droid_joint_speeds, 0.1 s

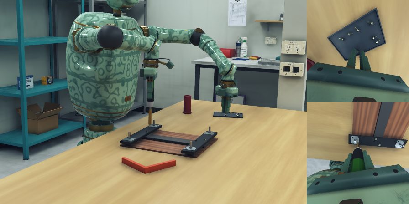R joints 109 44 -103 135 119 -97 100, 352 -153 165, 0 0 -100, 35 -94 0, 30. L joints 103 42 -124 82 117 -69 -58, 549 303 34, 0 0 -100, 91 -42 0, 13. Torso joints 273. Base. Camera 1163 -1779 502, -43 88 -20, 90 44 2

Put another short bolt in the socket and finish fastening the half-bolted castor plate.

[0.00, 0.00, 0.00, 0.00, 0.00, 0.00, 0.00, 1.00, -0.05, -0.01, 0.02, -0.11, 0.02, 0.01, -0.04, 0.79, 0.000, 0.000, 0.000, 0.00]
